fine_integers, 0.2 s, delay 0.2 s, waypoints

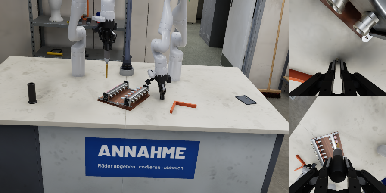R 405 -118 1080, 0 0 -100, -71 -70 0, 31. L 398 216 787, -2 14 -99, -99 -13 0, 11. Camera 2093 -18 1566, -90 7 -42, 4 100 7
40523,-11782,107954,-28941,12150,22,3139,39768,21571,78656,-22926,20061,1580,1099

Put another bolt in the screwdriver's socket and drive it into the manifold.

40525,-11789,108041,-28851,12232,80,56,39771,21567,78654,-22887,20094,1534,2
